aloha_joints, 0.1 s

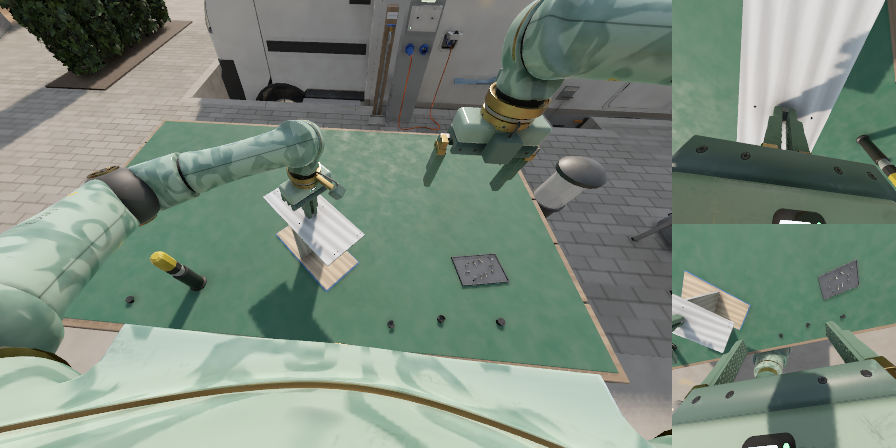R joints 114 45 -104 113 135 -103 97, 418 -193 381, 0 0 -100, 1 -100 0, 110. L joints 67 27 -75 97 105 -116 -28, 448 104 208, 0 0 -100, -74 68 0, 7. Torso joints 412. Base. Head 5 57. Camera 113 7 676, 54 5 -84, 9 -100 0
[1.164, 0.467, -1.309, 1.695, 1.835, -2.028, -0.482, 0.07, 1.993, 0.785, -1.818, 1.968, 2.362, -1.792, 1.695, 1.00, 0.412, 0.000, 0.000, 0.000, 0.094, 0.991]

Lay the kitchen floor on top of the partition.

[1.162, 0.468, -1.308, 1.692, 1.832, -2.026, -0.486, 0.00, 1.993, 0.784, -1.818, 1.968, 2.363, -1.792, 1.695, 1.00, 0.412, 0.000, 0.000, 0.000, 0.095, 0.991]
